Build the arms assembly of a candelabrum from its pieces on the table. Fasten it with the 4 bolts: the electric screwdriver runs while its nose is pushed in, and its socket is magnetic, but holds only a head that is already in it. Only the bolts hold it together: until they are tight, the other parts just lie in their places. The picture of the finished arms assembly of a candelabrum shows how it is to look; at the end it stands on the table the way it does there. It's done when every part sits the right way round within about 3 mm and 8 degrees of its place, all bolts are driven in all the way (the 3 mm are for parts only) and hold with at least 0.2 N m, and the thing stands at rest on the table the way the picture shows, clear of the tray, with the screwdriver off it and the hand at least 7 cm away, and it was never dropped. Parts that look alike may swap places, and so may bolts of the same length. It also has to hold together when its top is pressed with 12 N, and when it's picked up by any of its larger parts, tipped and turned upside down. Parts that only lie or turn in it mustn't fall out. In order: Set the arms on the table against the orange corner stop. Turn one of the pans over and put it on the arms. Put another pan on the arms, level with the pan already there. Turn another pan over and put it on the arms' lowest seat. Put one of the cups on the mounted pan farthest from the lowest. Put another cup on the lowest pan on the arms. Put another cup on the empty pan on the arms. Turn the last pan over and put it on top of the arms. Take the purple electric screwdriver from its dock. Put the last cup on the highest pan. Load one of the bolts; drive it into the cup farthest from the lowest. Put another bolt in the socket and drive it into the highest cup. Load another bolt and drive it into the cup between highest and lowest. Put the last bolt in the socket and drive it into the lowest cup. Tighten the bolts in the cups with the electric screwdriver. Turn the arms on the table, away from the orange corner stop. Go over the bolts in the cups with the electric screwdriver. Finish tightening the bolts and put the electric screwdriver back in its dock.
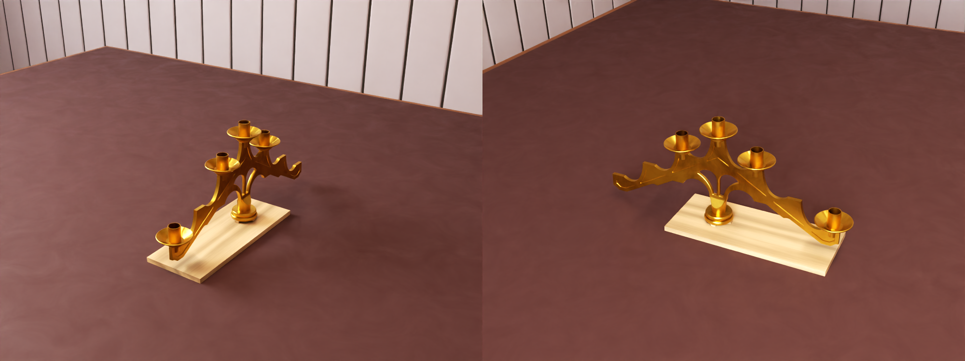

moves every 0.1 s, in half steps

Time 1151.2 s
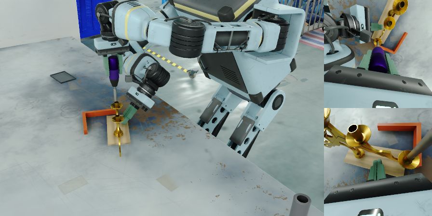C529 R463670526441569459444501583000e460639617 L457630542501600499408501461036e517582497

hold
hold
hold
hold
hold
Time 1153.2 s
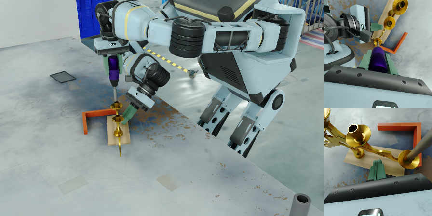C529 R463670526441569459444501583000e460639617 L457630542501600499408501461036e517582497

hold
hold
hold
hold
hold
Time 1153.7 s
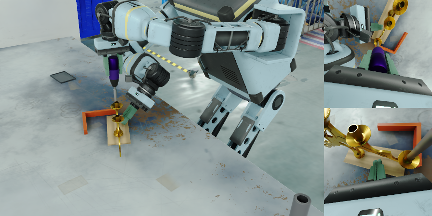C529 R463670526441569459444501583000e460639617 L457630542501600499408501461036e517582497

hold
hold
hold
hold
hold
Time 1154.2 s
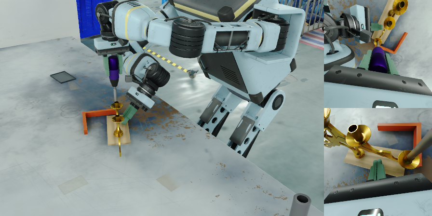C529 R463670526441569459444501583000e460639617 L457630542501600499408501461036e517582497

hold
hold
hold
hold
hold
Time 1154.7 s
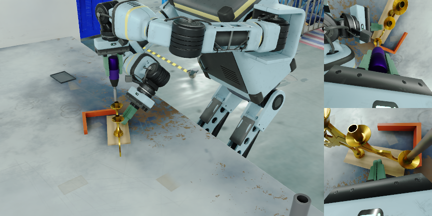C529 R463670526441569459444501583000e460639617 L457630542501600499408501461036e517582497

hold
hold
hold
hold
hold
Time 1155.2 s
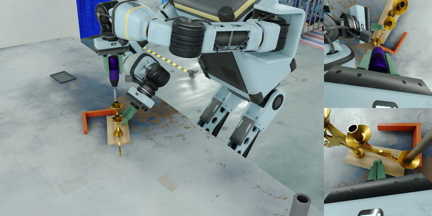C529 R463670526441569459444501583000e460639617 L457630542501600499408501461036e517582497

hold
hold
hold
hold
hold
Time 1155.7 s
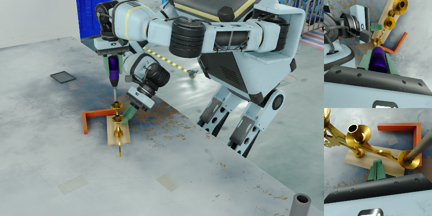C529 R463670526441569459444501583000e460639617 L457630542501600499408501461036e517582497

hold
hold
hold
hold
hold
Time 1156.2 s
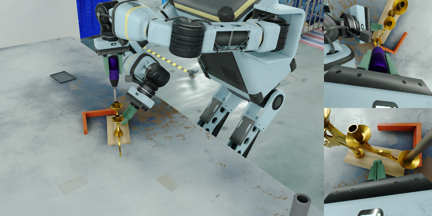C529 R463670526441569459444501583000e460639617 L457630542501600499408501461036e517582497

hold
hold
hold
hold
hold
